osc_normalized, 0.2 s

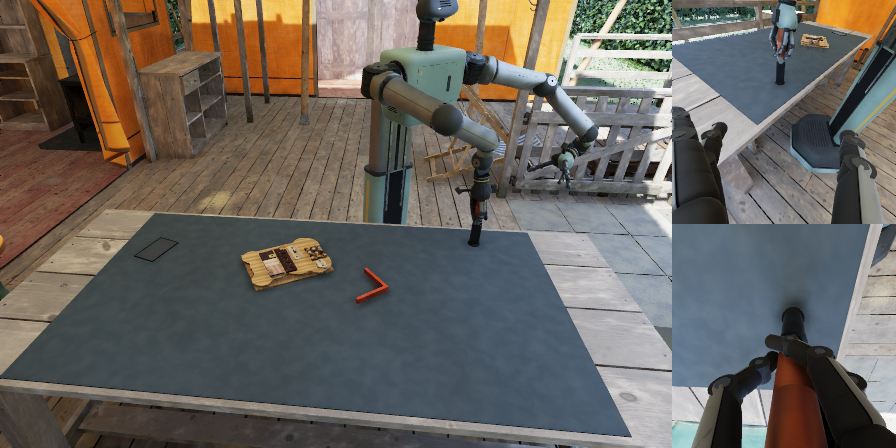R 409 52 135, 12 5 -99, -81 58 -7, 25, tips 0 -13 143, 23 -11 142, 0 30 148, -23 -5 143. L 381 475 200, 0 -91 -42, -100 0 0, 126, tips 0 76 145, 23 -102 130, 0 -74 147, -23 -102 129. Base. Camera 1362 -1198 987, -73 45 -52, 52 85 0

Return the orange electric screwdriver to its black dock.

[0.001, -0.003, -0.029, 0.000, 0.000, 0.000, 0.85, 0.000, 0.000, 0.000, 0.000, 0.000, 0.000, 0.000, 0.000, 0.000, 0.000, 0.000, 0.000, 0.000, 0.000, 0.000, 0.000, 0.000, 0.000, -1.00, 0.000, 0.000, 0.000, 0.000, 0.000, 0.000, 0.000, 0.000, 0.000, 0.000, 0.000, 0.000, 0.000, 0.000, 0.000]
